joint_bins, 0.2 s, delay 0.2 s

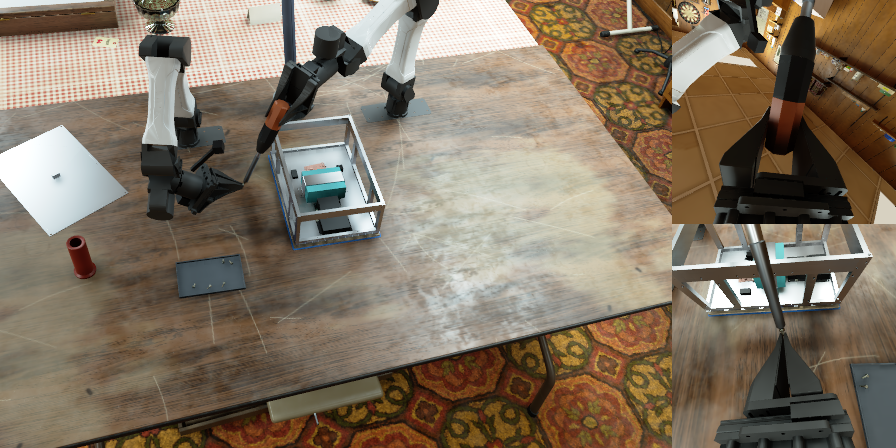R joints -16 16 115 66 38 59, 343 -217 867, 4 81 -59, 99 4 12, 2. L joints 62 -2 119 -31 103 10, 322 -127 1044, 65 -75 7, 75 63 -19, 34. Camera 1401 -410 2071, -58 25 -78, 29 95 9

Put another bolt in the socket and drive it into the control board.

128 127 127 128 128 129 0 128 128 128 127 128 128 81
